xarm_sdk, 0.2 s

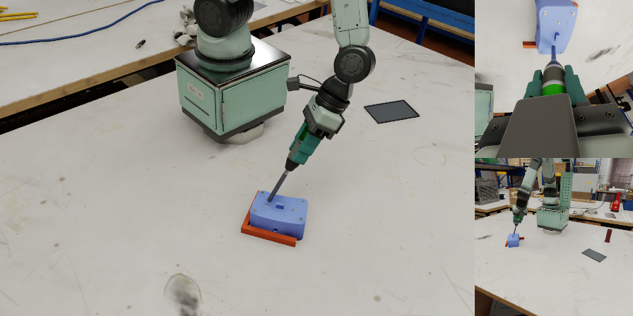R 376 -116 197, -14 -44 -89, 80 -57 16, 34. Camera 875 -688 816, -59 48 -65, 63 78 0
arm.set_servo_cartesian([376.4, -116.5, 196.8, 170.0, 26.0, 50.0])
arm.set_gripper_position(308)

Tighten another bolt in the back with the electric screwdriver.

arm.set_servo_cartesian([367.4, -130.1, 207.4, 173.3, 19.0, 51.3])
arm.set_gripper_position(0)
